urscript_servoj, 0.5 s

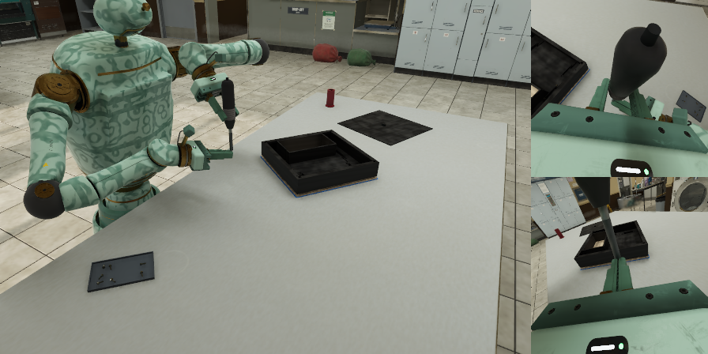R joints 61 44 -74 128 12 -33 -117, 494 7 911, 57 80 -18, 82 -58 0, 1. L joints 112 23 -81 127 95 -116 125, 498 16 1036, 72 -18 -67, -26 -96 -2, 35. Torso joints 218. Base. Camera 1088 -805 1407, -43 75 -50, 87 50 0
servoj([1.0611, 0.7613, -1.2892, 2.2276, 0.2027, -0.5754, -2.0336]) # right
rq_move(254) # right
servoj([1.9581, 0.4001, -1.4114, 2.2252, 1.6520, -2.0293, 2.1746]) # left
rq_move(173) # left
set_torso([0.218])
set_base([0.000, 0.000, 0.0000])

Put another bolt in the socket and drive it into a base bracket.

servoj([1.0616, 0.7637, -1.2892, 2.2298, 0.2039, -0.5756, -2.0329]) # right
rq_move(228) # right
servoj([1.9609, 0.3985, -1.4118, 2.2219, 1.6538, -2.0320, 2.1725]) # left
rq_move(195) # left
set_base([0.000, 0.000, 0.0002])
